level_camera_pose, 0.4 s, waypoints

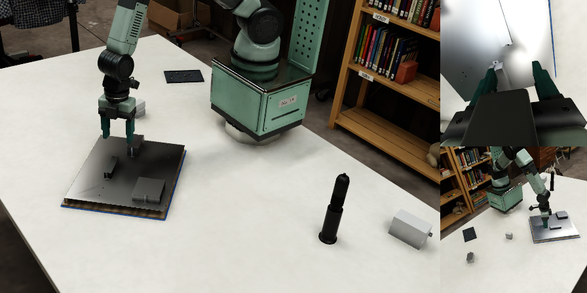R -239 833 1234, -1 100 -5, -97 0 24, 62. Camera 1687, 4 57 82, 100 -7 0
R440708558499600495403500524062

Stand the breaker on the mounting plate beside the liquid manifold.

R442704582496599490407500537085
